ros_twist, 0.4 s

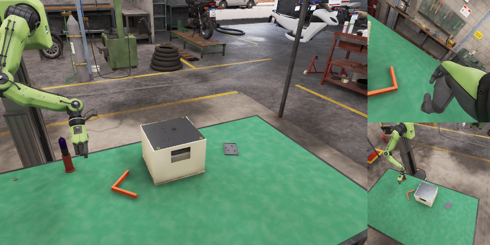R 298 -592 176, 3 -18 -98, 9 -98 18, 17, tips 17 24 107, 17 69 108, 6 43 74, -10 40 66. Base. Camera 488 -1543 846, 22 84 -49, 97 -25 1

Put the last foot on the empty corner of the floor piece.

twist: {linear: {x: -0.214, y: 0.051, z: -0.062}, angular: {x: 0.10, y: -0.02, z: -0.18}}
gripper: {position: 0.017}
thumb: {thumb_x: 0.000, thumb_y: 0.000, thumb_z: 0.000}
index: {index_x: 0.000, index_y: 0.000, index_z: 0.000}
middle: {middle_x: 0.000, middle_y: 0.000, middle_z: 0.000}
ring: {ring_x: 0.000, ring_y: 0.000, ring_z: 0.000}
cmd_vel: {linear: {x: 0.000, y: 0.000}, angular: {z: 0.000}}
